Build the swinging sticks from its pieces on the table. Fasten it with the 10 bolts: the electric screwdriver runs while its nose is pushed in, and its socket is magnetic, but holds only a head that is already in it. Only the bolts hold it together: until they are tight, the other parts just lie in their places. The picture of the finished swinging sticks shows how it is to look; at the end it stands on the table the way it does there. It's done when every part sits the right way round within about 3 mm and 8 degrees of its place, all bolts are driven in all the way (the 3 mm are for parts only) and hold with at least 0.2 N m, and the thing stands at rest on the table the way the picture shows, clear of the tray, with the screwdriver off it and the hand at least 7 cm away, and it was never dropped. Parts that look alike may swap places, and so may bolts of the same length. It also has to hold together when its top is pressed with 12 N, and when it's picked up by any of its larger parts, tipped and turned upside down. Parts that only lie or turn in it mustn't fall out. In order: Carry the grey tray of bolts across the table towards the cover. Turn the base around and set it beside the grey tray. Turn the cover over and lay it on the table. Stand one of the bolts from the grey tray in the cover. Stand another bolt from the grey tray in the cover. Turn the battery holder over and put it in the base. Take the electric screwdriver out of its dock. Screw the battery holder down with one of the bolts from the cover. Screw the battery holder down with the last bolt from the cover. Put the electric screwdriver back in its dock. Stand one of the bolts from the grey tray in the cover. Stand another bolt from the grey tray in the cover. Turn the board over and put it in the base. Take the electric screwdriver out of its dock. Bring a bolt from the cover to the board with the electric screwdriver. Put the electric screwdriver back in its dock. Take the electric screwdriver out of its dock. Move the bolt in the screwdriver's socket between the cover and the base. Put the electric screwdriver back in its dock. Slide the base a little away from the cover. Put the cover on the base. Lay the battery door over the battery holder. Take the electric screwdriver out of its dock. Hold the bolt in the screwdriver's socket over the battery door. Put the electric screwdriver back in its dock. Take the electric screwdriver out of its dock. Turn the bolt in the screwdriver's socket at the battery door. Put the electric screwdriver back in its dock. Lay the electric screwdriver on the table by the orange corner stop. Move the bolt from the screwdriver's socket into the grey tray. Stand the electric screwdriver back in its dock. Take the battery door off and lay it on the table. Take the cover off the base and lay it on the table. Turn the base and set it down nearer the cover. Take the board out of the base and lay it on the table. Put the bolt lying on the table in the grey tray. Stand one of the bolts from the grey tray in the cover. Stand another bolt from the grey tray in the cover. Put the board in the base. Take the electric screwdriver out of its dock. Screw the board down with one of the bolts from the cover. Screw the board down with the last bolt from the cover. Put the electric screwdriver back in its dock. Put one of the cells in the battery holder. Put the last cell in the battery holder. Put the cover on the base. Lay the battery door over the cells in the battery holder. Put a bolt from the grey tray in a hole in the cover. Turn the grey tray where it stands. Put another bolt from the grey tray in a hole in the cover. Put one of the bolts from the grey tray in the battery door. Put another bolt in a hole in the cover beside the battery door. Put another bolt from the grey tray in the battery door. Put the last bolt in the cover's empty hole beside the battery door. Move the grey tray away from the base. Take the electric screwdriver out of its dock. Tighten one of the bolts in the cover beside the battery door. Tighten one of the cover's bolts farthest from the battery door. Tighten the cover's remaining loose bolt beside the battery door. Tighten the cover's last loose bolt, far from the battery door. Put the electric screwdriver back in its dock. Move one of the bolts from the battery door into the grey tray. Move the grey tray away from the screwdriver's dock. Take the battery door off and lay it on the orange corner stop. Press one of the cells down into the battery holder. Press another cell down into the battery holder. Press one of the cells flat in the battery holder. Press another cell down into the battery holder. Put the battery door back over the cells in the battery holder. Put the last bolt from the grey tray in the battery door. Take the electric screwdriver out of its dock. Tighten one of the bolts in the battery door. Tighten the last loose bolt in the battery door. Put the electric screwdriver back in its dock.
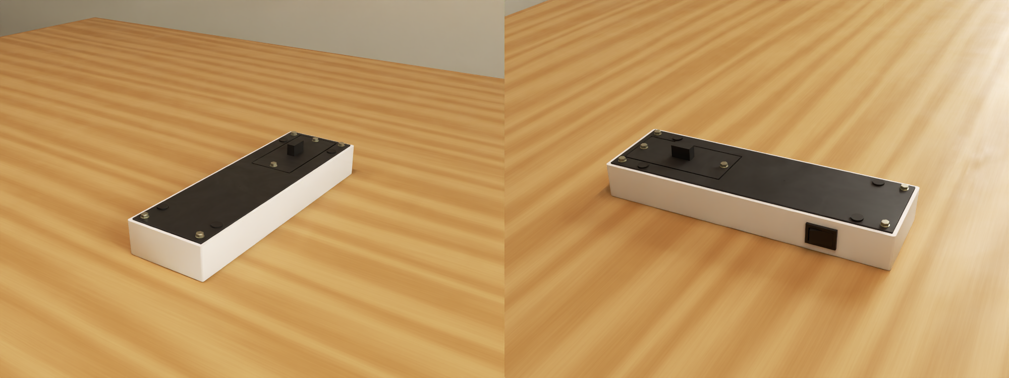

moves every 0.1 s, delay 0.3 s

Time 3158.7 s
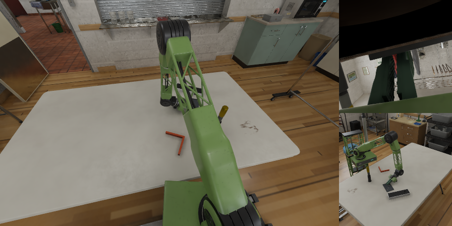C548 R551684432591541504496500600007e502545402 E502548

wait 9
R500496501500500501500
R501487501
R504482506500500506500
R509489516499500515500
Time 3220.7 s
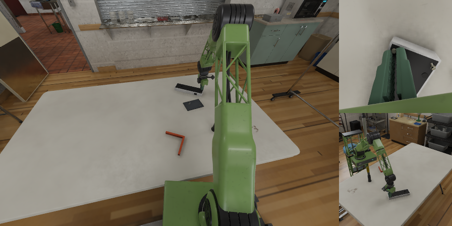C548 R572681487511599510524507403006e559533402 E502548

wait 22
R500500500500500500514
R500500500500500500505
hold
hold
R500495500
R500483499
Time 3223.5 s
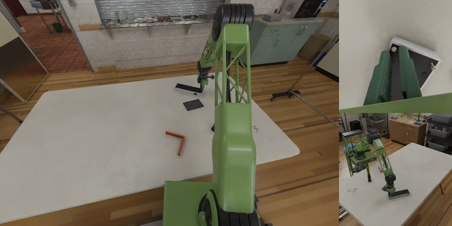C548 R572681487511599510524507403011e559533402 E502548

R499476496498496498500
R497479492496488495500
R495487489493482492500
R494489486491478490500
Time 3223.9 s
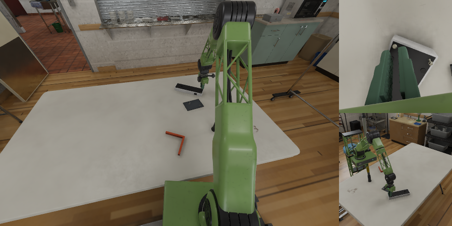C548 R572676486511599510525507403011e559531400 E502548

R492492486489477489505
R490494486488477490500
R490496485487477490500
R491497483487477490500
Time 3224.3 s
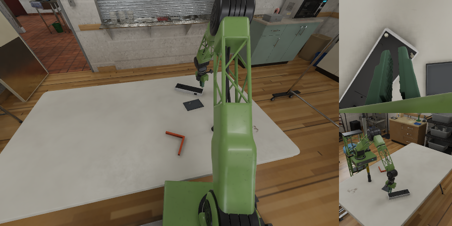C548 R570670481522598503551491415011e554526397 E502548

R490499484486477491500
R490501485485478492500
R490502486484479492500
R491502486483479493504
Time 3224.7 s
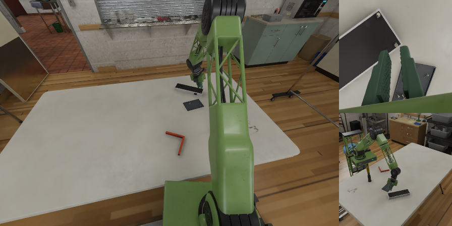C548 R566669474537593495575468442016e545525396 E502548

R492502485483479493500
R492502485482480493500
R490502485481481494500
R491503485481481494497
